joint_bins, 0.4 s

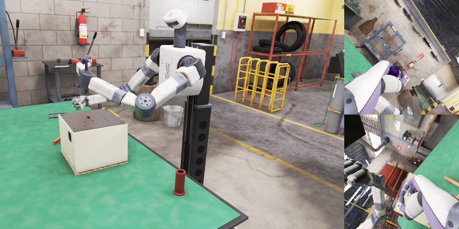R joints 32 23 -28 67 140 -66 3, 578 -77 213, -43 85 31, 89 45 1, 0, tips 17 40 106, 19 52 108, 6 44 68, -10 41 61, -22 40 55. L joints 60 12 -49 74 135 -54 17, 533 -126 400, -71 -70 9, -70 70 -11, 0, tips 36 -63 103, 20 -37 69, 5 -36 69, -9 -32 65, -21 -30 62. Torso joints 678. Base. Camera 834 1456 655, -44 -84 -32, -89 45 5

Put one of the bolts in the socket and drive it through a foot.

128 128 128 128 128 128 130 1 128 128 128 128 128 128 128 128 128 128 128 128 128 128 128 128 128 128 127 128 128 127 0 128 128 128 128 127 129 128 128 128 128 128 128 128 128 128 128 128 128 128
